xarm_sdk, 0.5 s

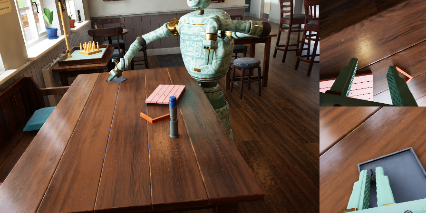R 489 -607 18, 15 -73 -67, -98 -20 0, 12. L 513 321 271, 21 0 -98, 96 17 21, 47. Base. Camera 1842 1162 683, -68 -63 -39, -66 75 -6
right.set_servo_cartesian([489.0, -607.3, 18.5, -179.7, -48.0, -78.6])
right.set_gripper_position(89)
left.set_servo_cartesian([513.3, 321.0, 270.7, 167.8, 2.1, 99.8])
left.set_gripper_position(362)
base.move(0.0, 0.0, 0.0)

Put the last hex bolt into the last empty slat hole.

right.set_servo_cartesian([489.0, -607.4, 18.0, -179.7, -47.9, -78.5])
right.set_gripper_position(0)
left.set_servo_cartesian([513.7, 320.6, 270.7, 167.9, 2.1, 99.8])
